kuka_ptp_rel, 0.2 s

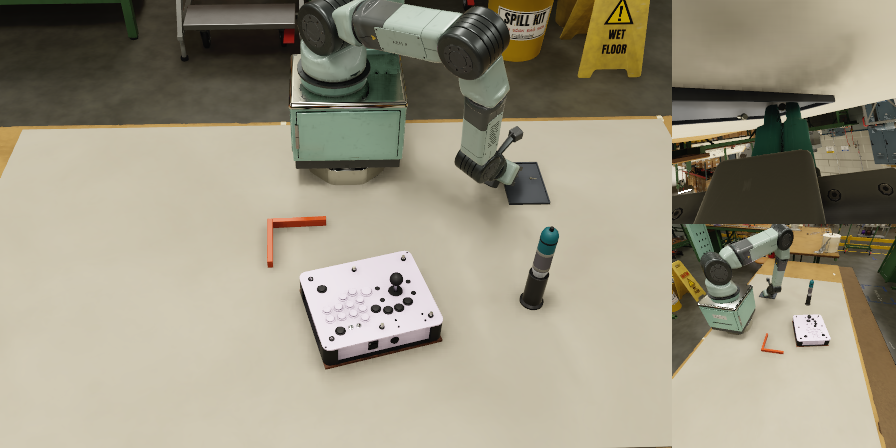R joints -42 69 15 117 98 39 -9, 76 393 21, -57 54 -62, -69 -73 0, 6. Camera 1419 -57 1168, -71 2 -70, 2 100 0

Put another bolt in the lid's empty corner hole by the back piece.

PTP_REL {A1 0.21, A2 -0.96, A3 0.10, A4 0.58, A5 -0.43, A6 -0.04, A7 0.63}
GRIP(0.0)
